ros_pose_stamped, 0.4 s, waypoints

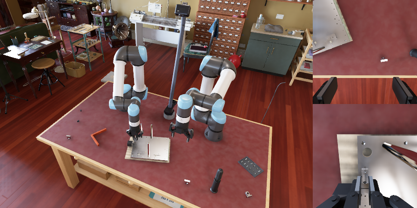R 427 -106 73, 0 0 -100, -34 94 0, 11. L 498 260 314, 2 0 -100, 0 100 0, 85. Camera 1371 488 1252, -72 -33 -61, -42 91 2
right_pose: {position: {x: 0.4268, y: -0.1057, z: 0.0735}, orientation: {x: -0.172, y: 0.985, z: 0.001, w: 0.000}}
right_gripper: {position: 0.0107}
left_pose: {position: {x: 0.4984, y: 0.2595, z: 0.3135}, orientation: {x: 0.000, y: 1.000, z: -0.001, w: 0.008}}
left_gripper: {position: 0.0854}

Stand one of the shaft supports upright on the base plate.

right_pose: {position: {x: 0.4260, y: -0.1056, z: 0.0697}, orientation: {x: -0.172, y: 0.985, z: 0.001, w: 0.001}}
right_gripper: {position: 0.0056}
left_pose: {position: {x: 0.4984, y: 0.2596, z: 0.3135}, orientation: {x: 0.000, y: 1.000, z: -0.001, w: 0.008}}
